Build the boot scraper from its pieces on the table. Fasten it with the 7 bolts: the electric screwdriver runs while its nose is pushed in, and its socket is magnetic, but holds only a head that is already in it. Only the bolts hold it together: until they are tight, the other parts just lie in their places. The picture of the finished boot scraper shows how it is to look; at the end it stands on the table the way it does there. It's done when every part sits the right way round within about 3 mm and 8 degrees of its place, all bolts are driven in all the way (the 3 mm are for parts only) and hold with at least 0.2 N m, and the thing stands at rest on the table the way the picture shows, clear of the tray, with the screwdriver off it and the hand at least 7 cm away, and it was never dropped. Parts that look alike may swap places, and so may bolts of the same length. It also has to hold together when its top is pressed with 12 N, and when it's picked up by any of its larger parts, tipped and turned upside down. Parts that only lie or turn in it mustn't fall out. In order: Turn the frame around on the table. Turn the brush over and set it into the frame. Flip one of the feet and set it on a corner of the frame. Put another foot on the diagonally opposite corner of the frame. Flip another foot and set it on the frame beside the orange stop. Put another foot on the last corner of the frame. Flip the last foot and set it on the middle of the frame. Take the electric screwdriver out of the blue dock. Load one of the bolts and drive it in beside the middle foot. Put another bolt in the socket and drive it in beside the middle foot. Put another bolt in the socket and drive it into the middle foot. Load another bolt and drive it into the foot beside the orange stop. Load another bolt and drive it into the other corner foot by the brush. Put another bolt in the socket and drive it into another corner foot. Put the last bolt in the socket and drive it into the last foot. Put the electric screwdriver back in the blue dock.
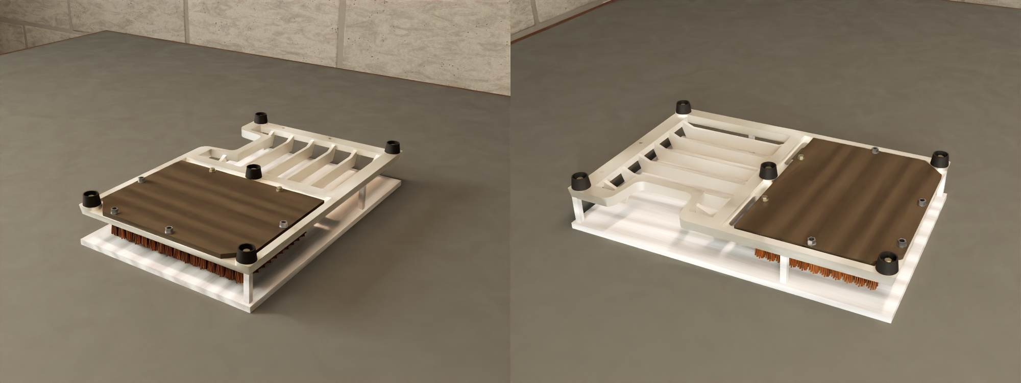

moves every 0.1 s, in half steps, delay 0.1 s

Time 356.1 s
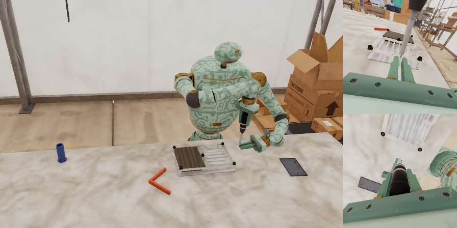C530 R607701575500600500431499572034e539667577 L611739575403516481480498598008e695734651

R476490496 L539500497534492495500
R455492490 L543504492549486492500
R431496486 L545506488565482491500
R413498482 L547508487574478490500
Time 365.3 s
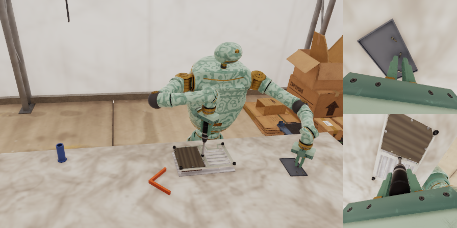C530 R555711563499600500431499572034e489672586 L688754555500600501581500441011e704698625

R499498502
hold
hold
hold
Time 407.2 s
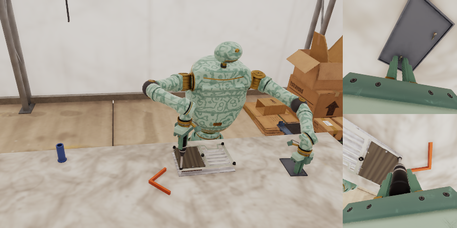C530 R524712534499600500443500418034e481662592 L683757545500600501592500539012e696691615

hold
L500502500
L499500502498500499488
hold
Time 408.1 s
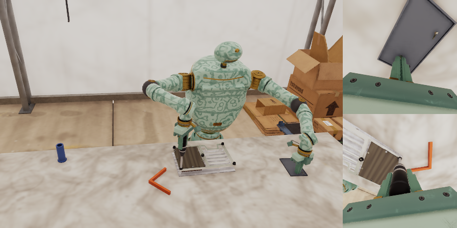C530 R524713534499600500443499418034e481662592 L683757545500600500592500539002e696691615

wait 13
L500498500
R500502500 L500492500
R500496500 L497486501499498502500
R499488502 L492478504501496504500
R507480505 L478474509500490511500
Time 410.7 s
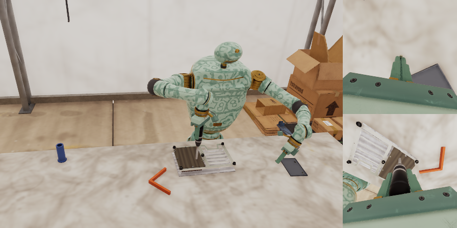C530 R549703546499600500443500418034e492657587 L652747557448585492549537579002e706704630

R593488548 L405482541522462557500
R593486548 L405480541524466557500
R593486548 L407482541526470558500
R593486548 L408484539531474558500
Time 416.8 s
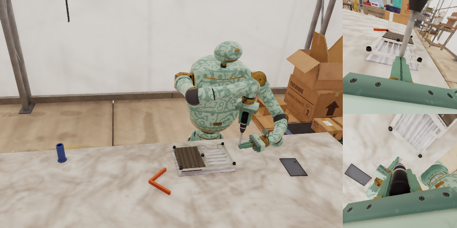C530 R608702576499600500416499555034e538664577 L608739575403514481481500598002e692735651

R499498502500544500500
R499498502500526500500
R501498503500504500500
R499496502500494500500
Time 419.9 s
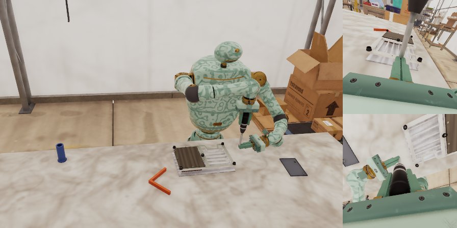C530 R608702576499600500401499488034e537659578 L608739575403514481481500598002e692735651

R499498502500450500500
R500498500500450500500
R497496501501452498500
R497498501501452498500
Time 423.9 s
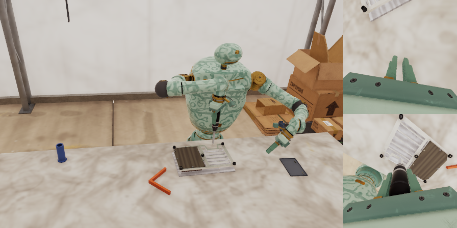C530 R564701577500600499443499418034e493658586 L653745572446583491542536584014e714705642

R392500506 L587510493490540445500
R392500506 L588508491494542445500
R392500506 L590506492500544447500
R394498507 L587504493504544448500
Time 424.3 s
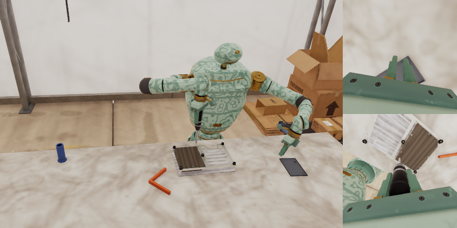C530 R541702578500600499443499418034e472661600 L672747570481598498576516563014e714694636

R396498506 L579506492502540452500
R405502505 L565512491503532463500
R422506504 L544518495503522473500
R444510501e474512544 L526520499502512484500e492488493
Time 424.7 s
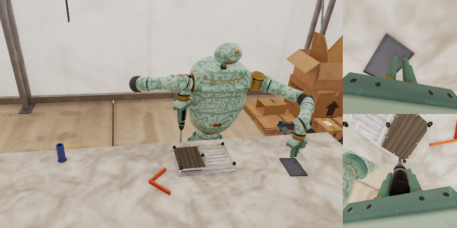C530 R520703579500600499443500418034e460666616 L687750568509600502590491543014e713689633

R468516501 L511518500500506494500
R485518501 L504514501
R496518501
R500512500
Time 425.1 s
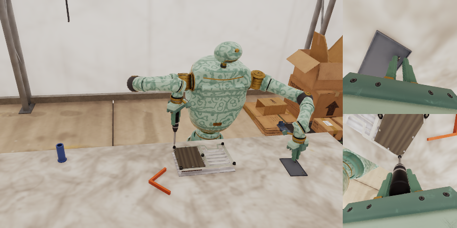C530 R516707579500600499443499418034e457668620 L688753568512599502591489541014e712689633

L500498500
R501500503
hold
hold
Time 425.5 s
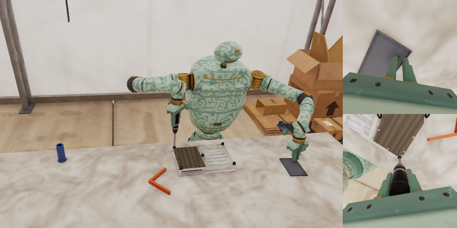C530 R516708579500600500443499418034e457668620 L688753568512599502591489541014e712689632

R499496502
hold
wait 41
R499500502
R502502501
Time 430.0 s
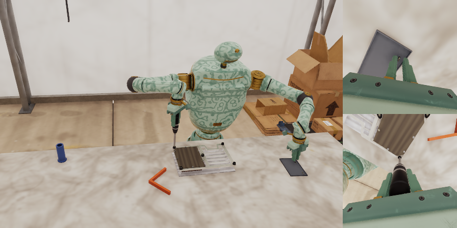C530 R516708579500600499443499418034e457668620 L688753568512599502591489541014e712689632

R502502501
R499500502
hold
hold
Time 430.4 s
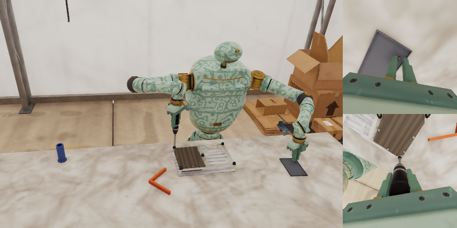C530 R516709579500600499443499418034e457669620 L688753568512599502591489541014e712689632

R499498502
R499500502
R500500500
hold
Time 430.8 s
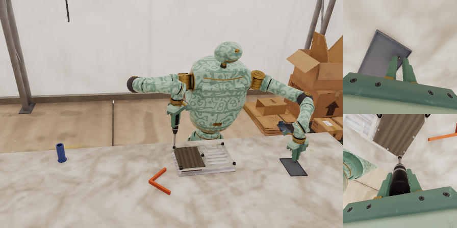C530 R516710579500600499443499418034e457669620 L688753568512599502591489541014e712689632

R500498500
R500500500
R499502502
hold
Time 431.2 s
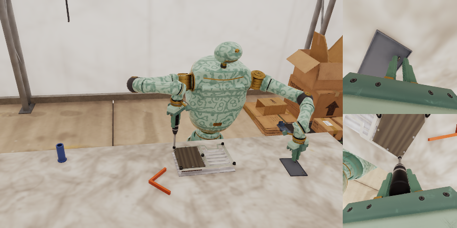C530 R516710579500600500443499418034e457669620 L688753568512599502591489541014e712689632

R501500503
R502500501
hold
R501500498
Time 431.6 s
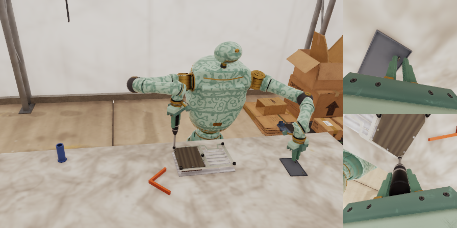C530 R516711579500600500443499418034e457669620 L688753568512599502591489541014e712689632

R499500502
R501500504
R499498504
R496498499
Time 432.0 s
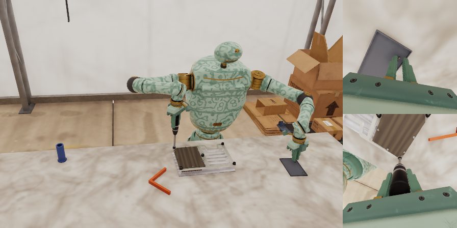C530 R516711579499600499443499418034e457669620 L688753568512599502591489541014e712689632

R498498499
R504498501
hold
R499498502
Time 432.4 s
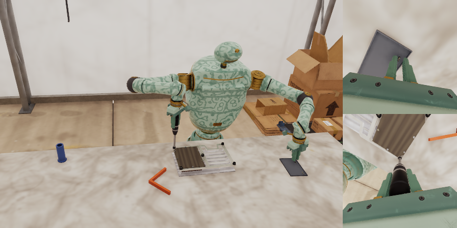C530 R516711579499600499443499418034e457669620 L688753568512599502591489541014e712689632

R497498501
hold
hold
hold
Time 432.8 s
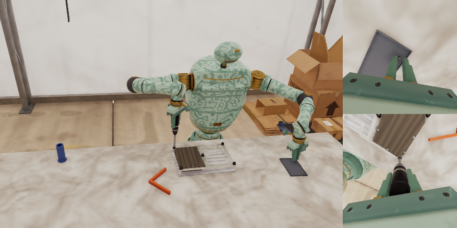C530 R516711579500600499443499418034e457669620 L688753568512599502591489541014e712689632

Re505540487
hold
hold
R499496502
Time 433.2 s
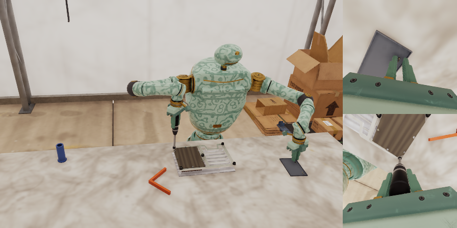C530 R516711579500600500443500418034e458674618 L688753568512599502591489541014e713690632

hold
hold
hold
hold
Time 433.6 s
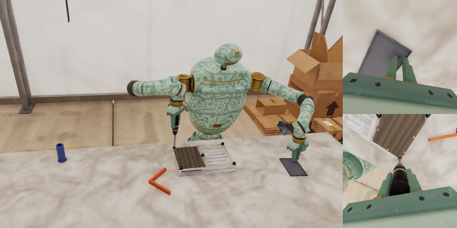C530 R516711579500600499443499418034e457674619 L688753568512599502591489541014e713690632

R499498502
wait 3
R499500502
hold
R499498502
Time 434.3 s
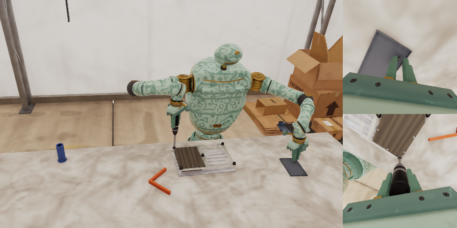C530 R516711579500600499443499418034e457674619 L688753568512599502591489541014e713690632

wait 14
R500500500
hold
R499498502
hold
hold
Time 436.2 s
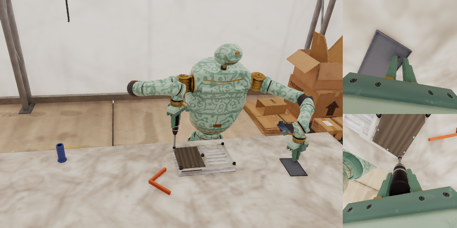C530 R516711579500600499443499418034e457674619 L688753568512599502591489541014e713690632

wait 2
R500500500 L499500502
R500504500 L499506502
R499508502 L500510500
L498512499
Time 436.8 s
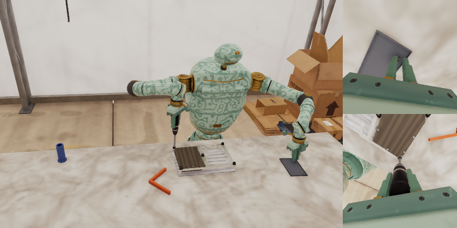C530 R516711579500600499443499418034e457674619 L688754568512599502591489541014e713691632

R499506502 L497512501498500499500
L499508502
L501504503
hold
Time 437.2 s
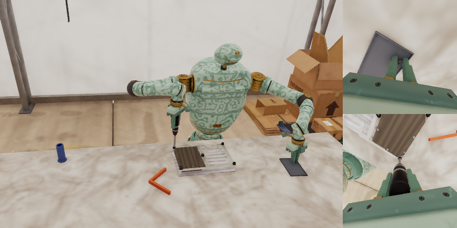C530 R516712579500600499443499418034e457674619 L688756568512599501591489541014e713692633

R499506502502500501500
L498500499500500500486
hold
hold
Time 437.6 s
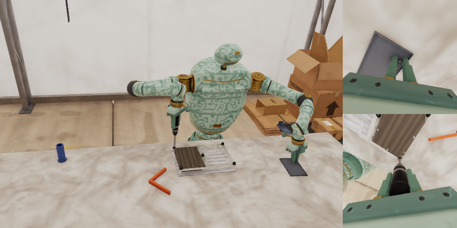C530 R516712579500600499443499418034e457674619 L688757568512599501591489541006e713692632

hold
hold
hold
hold
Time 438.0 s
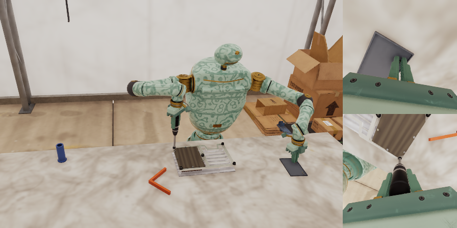C530 R516712579500600499443499418034e457674619 L688757568512599501591489541006e713692632

R497506501
L500496500
L497494501
R499504502 L494494504
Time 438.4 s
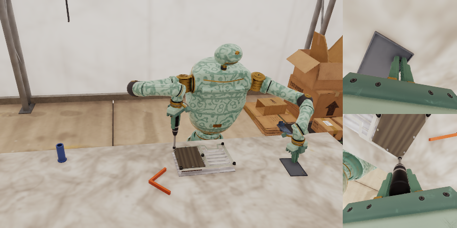C530 R516712579500600499443500418034e457675619 L688756568512599501591489541006e713692632

L488496504
R499506502 L483500505
L487502506
L494504504
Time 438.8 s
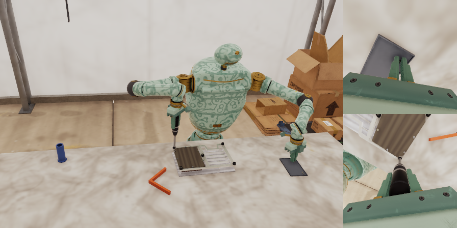C530 R516712579500600499443499418034e457675619 L685756569512599501591489541006e713692632

hold
R499506502 L498500499500500500514
L498498499500500500506
L500498500
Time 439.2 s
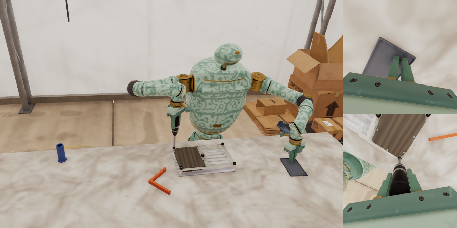C530 R516712579500600499443499418034e457675619 L685757570512599501591489541020e712692632

hold
hold
hold
hold
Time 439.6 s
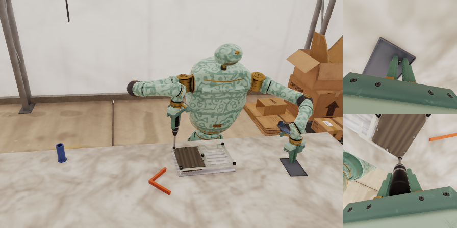C530 R516712579500600499443499418034e457675619 L685757570512599501591489541012e712692632

R499506502 L501500498499500502500
L502500494500500506500
L505500491500500511500
R499506502 L507498487500500513500
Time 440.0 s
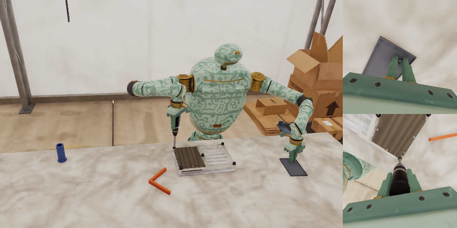C530 R516713579500600499443499418034e457675619 L685757569509600501591492541012e713692632

L507500487498500512500
L503502491499500510500
L502502494
L501502498499500502500
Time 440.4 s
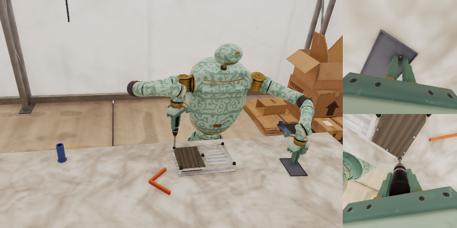C530 R516713579500600499443499418034e457675619 L687757566500600500591499541012e713693633

hold
hold
L498500499500500500488
hold
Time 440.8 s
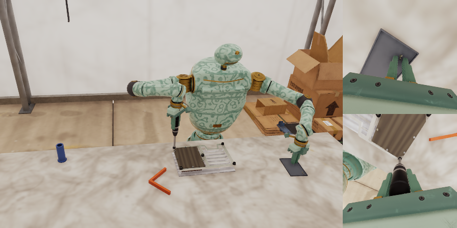C530 R516713579500600499443499418034e457675619 L687757566500600500591500541012e713693633

hold
hold
hold
hold
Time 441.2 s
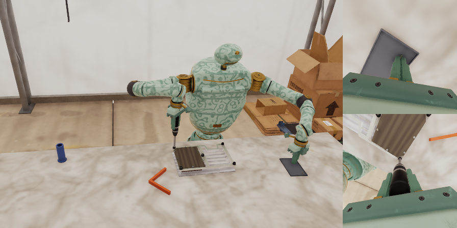C530 R516713579500600499443499418034e457675619 L687757566500600500591500541002e713693633

hold
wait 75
L500498500
R499502502 L500492500
R499496502 L497484501500498500500
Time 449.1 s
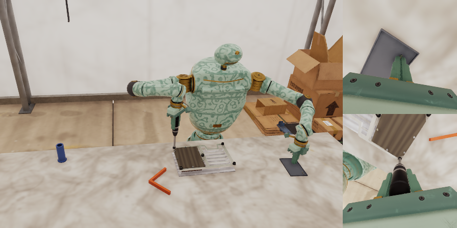C530 R516713579500600499443499418034e457675619 L687757566500600500591500541002e713693633

R499488502 L490478503501496504500
R506480502 L478474503500490511500
R519468500 L457476506501480522500
R542466500 L435480509501470532500
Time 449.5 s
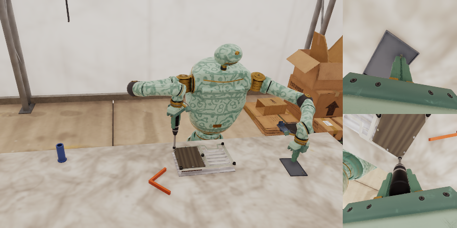C530 R517710579499600500443499418034e459673616 L683752566494600500588505547002e713693633

R566472498 L416486510502462543500
R584478498 L405488511502458549500
R596482498 L402488512505456553500
R603484498 L400486513511458553500
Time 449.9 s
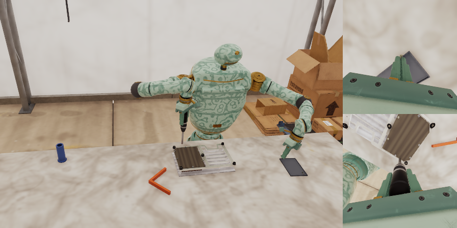C530 R532704578499600500443500418034e470670601 L664749568464593496566529570002e714700638

R605488497 L400486513515460554500
R605488497 L400484513517462555500
R605484497 L402482514520464556500
R604484494 L404482515524466557500
